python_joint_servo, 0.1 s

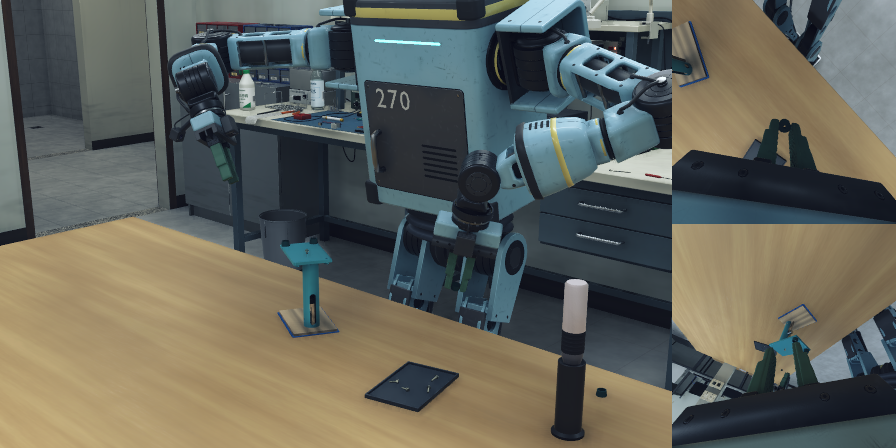R joints 94 65 -93 117 104 -55 -81, 406 -202 269, 8 56 -83, -79 -47 -39, 24. L joints 78 73 -101 129 -104 60 -91, 279 271 127, -6 -26 -97, -55 82 -18, 16. Torso joints 511. Base. Camera 1469 1200 650, -67 -69 -27, -72 70 -1
right.servo_j([1.636, 1.130, -1.622, 2.034, 1.817, -0.962, -1.415])
right.gripper.move(0.024)
left.servo_j([1.364, 1.265, -1.762, 2.247, -1.817, 1.039, -1.587])
left.gripper.move(0.016)
torso.move(0.511)
base.move(0.000, 0.000, 0.000)

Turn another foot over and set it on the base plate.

right.servo_j([1.513, 1.126, -1.534, 1.976, 2.038, -0.818, -1.660])
left.servo_j([1.381, 1.259, -1.683, 2.211, -1.547, 0.960, -1.697])
left.gripper.move(0.000)
